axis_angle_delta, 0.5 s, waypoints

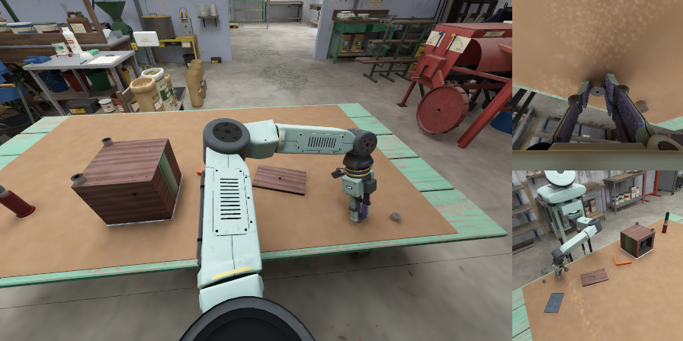R 566 -376 25, -33 -19 -93, 50 -87 0, 25. Base. Head -6 43. Camera 238 -9 554, 73 -8 -68, -11 -99 0

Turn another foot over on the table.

position: 0.0 -0.1 0.7; rotation: 0.48 -0.88 0.01 1.8; gripper: 0.0
base: 0.0 0.0 0.0
